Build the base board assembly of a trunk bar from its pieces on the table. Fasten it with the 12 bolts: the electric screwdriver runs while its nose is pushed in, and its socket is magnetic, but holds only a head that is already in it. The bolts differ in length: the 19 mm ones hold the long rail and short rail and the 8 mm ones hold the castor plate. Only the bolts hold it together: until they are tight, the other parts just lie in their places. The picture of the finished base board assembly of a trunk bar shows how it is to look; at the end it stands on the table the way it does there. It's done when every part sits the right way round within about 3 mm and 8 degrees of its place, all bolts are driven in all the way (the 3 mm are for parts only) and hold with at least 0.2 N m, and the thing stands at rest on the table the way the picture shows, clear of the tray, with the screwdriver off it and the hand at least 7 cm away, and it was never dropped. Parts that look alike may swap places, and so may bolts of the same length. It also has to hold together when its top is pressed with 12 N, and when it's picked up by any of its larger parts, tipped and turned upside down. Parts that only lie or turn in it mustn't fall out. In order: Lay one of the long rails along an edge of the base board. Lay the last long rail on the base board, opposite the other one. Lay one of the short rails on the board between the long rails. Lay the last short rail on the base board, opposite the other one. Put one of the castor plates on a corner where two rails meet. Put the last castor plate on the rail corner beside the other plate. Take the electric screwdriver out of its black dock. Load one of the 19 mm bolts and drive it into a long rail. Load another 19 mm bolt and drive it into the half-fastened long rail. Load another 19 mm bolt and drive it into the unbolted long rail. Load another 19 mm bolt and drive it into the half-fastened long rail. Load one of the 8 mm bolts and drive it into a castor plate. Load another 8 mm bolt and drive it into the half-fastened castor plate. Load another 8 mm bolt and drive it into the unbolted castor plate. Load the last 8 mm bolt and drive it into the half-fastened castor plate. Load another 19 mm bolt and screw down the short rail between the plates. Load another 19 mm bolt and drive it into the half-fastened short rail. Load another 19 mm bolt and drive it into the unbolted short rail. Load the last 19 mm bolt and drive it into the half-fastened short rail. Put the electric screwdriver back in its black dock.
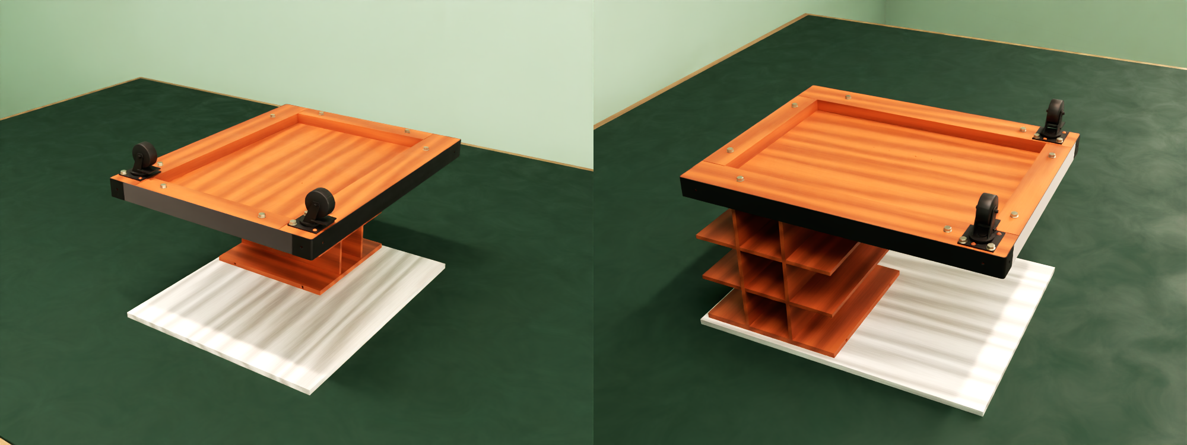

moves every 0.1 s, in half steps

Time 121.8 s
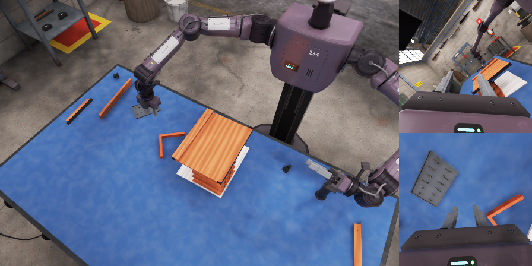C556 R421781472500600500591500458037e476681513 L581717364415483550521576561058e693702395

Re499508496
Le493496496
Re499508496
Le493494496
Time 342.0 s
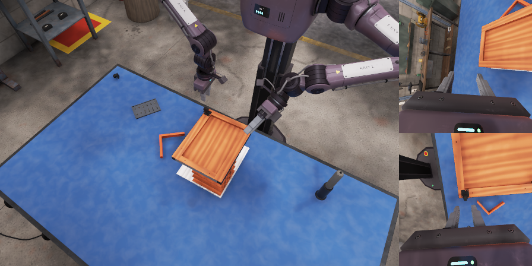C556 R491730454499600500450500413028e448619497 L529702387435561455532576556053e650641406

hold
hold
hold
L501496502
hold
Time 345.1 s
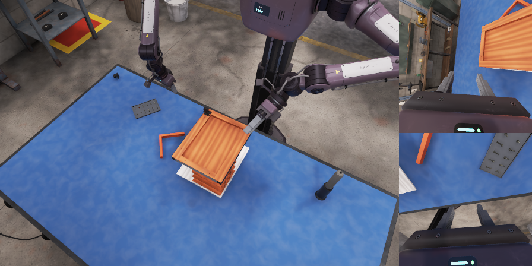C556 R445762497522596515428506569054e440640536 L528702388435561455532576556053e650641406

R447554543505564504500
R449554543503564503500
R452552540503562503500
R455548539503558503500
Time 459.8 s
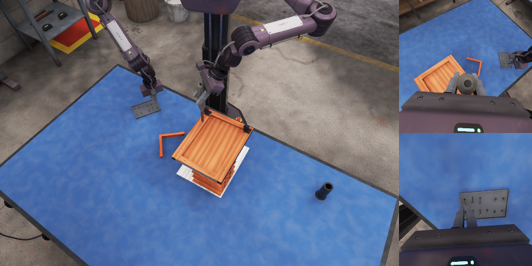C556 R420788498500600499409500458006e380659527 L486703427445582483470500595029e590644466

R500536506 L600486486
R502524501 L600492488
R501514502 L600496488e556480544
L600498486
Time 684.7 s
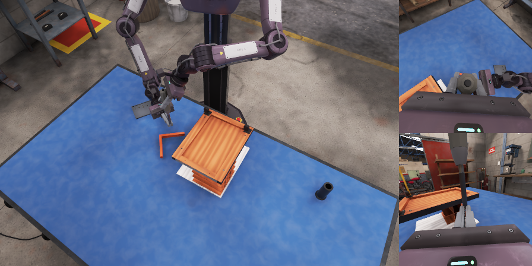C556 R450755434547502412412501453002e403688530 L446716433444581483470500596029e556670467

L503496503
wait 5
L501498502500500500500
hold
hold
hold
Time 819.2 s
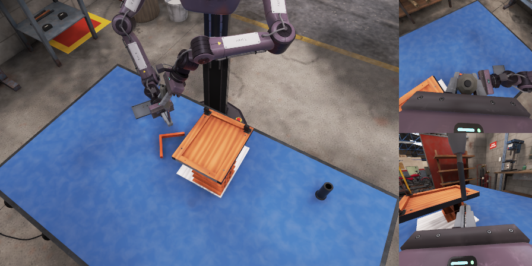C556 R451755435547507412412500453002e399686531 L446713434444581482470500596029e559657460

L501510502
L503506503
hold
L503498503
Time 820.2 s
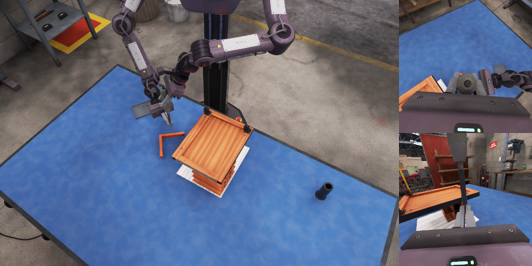C556 R451755435547507412412501453002e399686531 L446715434444581482470500596029e559658461

hold
hold
L503498503
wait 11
R501496502498500499500 L503500503
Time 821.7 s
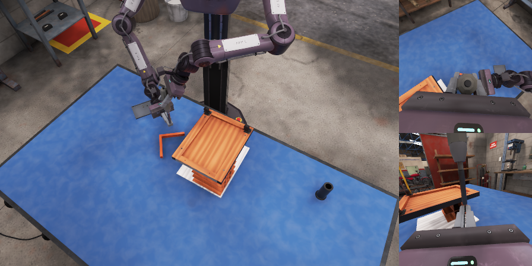C556 R451755435547507412412500453002e399686530 L446715434444581482470500596029e559658461

L503504503
L503508503
L504510501e494496498
L504510501
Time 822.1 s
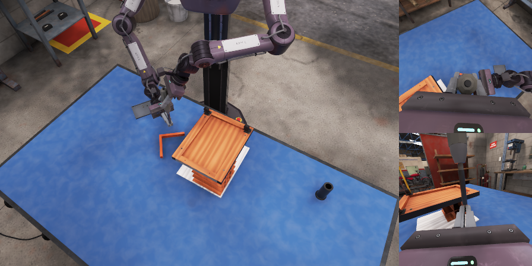C556 R450756435547507412412500453003e399686531 L446716434443581483471500596029e559658461

R502492501498500499507
L503506503
R502494501 L503506503
hold
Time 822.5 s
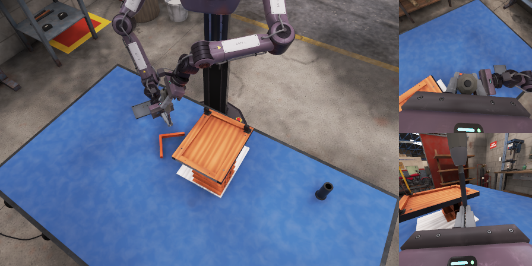C556 R450755435547507412412500453002e399686531 L446717434443581482470500596029e559658461

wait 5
L503502503
L503500503
L503496503
L503494503
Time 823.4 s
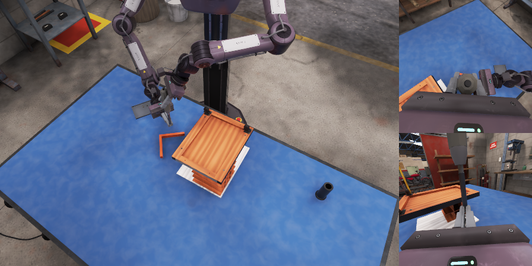C556 R451755435547507412412500453002e399686530 L446716434444581482470500596029e559658461

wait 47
R501498502500500500514
R501498502500500500508
hold
L504496501
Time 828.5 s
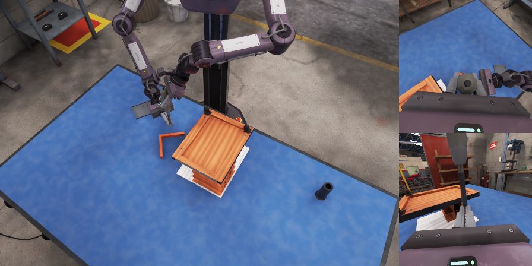C556 R450755435547507412412500453007e399686531 L446716434444581483471500596029e559658461

hold
R503498503500500500497
hold
hold
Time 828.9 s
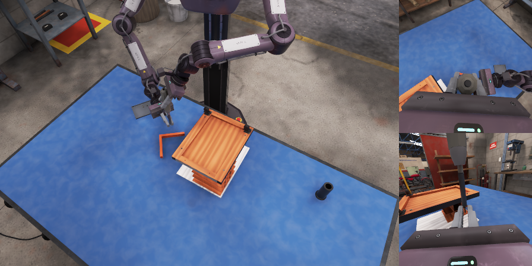C556 R450755435547507412412501453010e399686531 L446716434444581483470500596029e559658461

R501498504
R497498511
R491500524504500501497
R480502540511500505500
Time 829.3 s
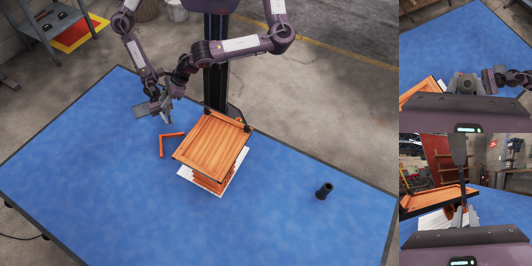C556 R449755438547509412412501453013e397685532 L446716434444581483470500596029e559658461

R467506553519500512500
R459510567534502519500
R454516578546502522500
R450522581549500525500e434410524
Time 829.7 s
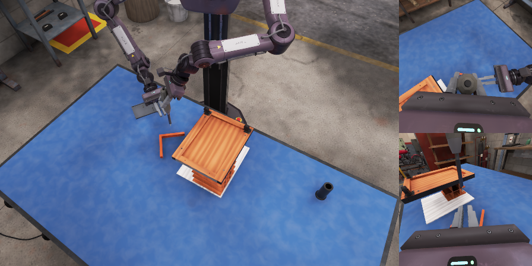C556 R439759453542540418411501454010e382670538 L446716434444581482470500596029e559658461

R450526581551500526500 L503494503
R450528581551500526500 L508484502
R449530581549500525500 L518474501
R449532581549500525500 L543470503
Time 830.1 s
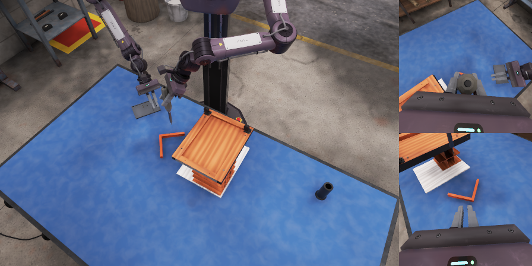C556 R427765471531574440411501455010e373655544 L448713434444581482470500596029e560657460

R449536581549500525500 L568468502
R449540579547502525500 L587468501
R449542579547502523500 L594470501
R450544577547500523500 L598474502500500500500e579478522
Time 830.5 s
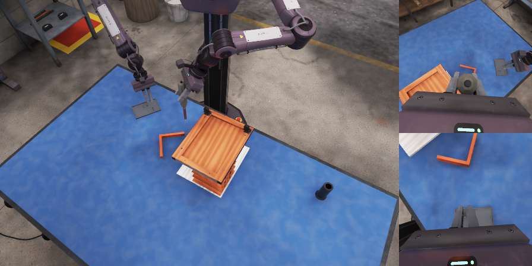C556 R416774488516594470410501456010e371650546 L467707434444581482470500595029e576655463

R451546573545500524500 L596476502
R452546569541502523500 L596478502
R461546559534502519500 L597482504
R476548539524502511500 L597484504
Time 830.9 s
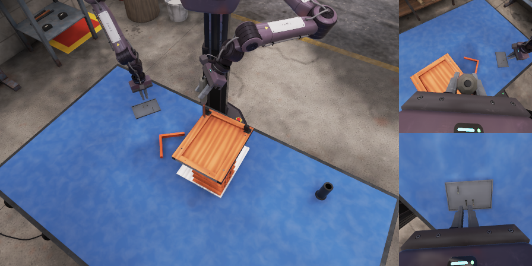C556 R406784502501600497410500457010e374653539 L487703434444581482470500595029e594650471

R490548520513500506500 L599488503
R498540508 L600494501
R501528502 L600500501
R502516501 L599502503
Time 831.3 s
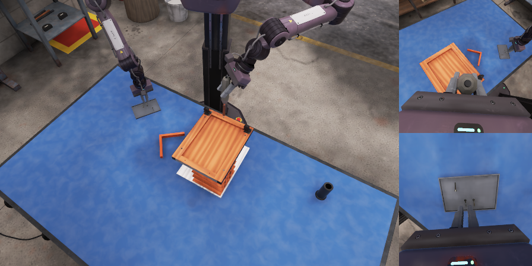C556 R405792503500600501410500457010e377659534 L509702434444581482470500595029e610645484

R502508501 L593504503
L582510504
L564520503
L537534503
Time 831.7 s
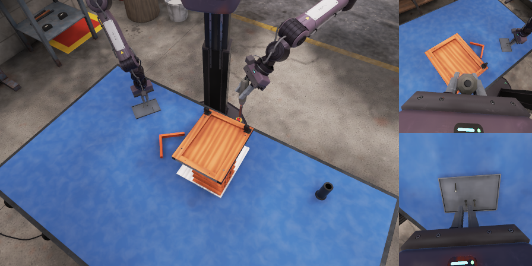C556 R406793504500600500410500457010e378660534 L525706434444581482470500595029e619639496

L514540502
L503532503
L499518502
L501510502
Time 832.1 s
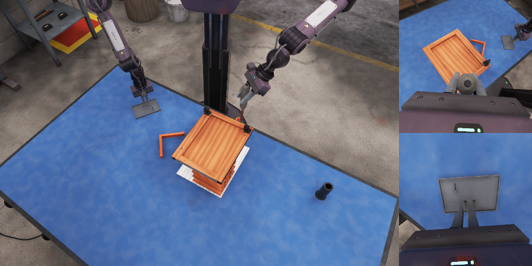C556 R405793503500600500410500457010e378660534 L526713434444581482470500596029e619640496

hold
hold
L501498504
hold
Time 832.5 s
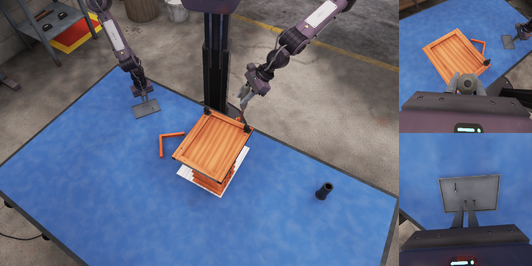C556 R406793503500600500410500457010e378660534 L526713434444581482470500595029e619641496

hold
hold
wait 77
L499500502
L499508502
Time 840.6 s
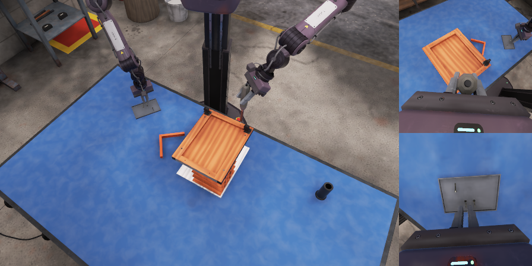C556 R406793503500600500410500457010e378660534 L526713434444581482470500595029e619641496

L501512502
L501508502
L501504504
L501502504
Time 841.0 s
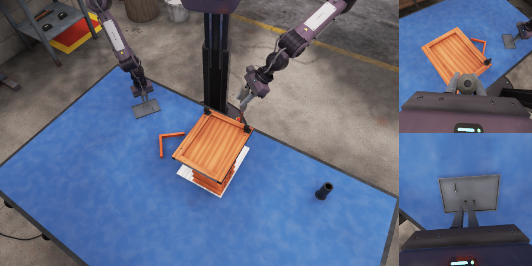C556 R406793503500600500410500457010e378660534 L526716434444581482470500595029e619641496

hold
L501498502
L501498504
L498498506
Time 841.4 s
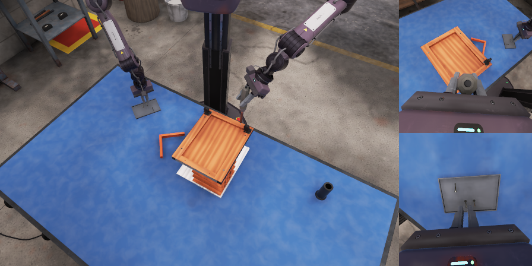C556 R406793503500600500410500457010e378660534 L526716434444581482470500595029e619642496

L497498503
L498498499
hold
L502496499
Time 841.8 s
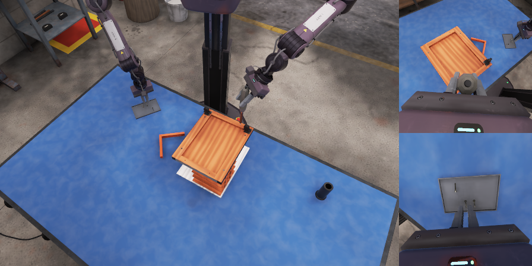C556 R405793503500600500410500457010e378660534 L526717434444581482470500595029e619642496

L504496499
L505496504
L503498505
L501500504
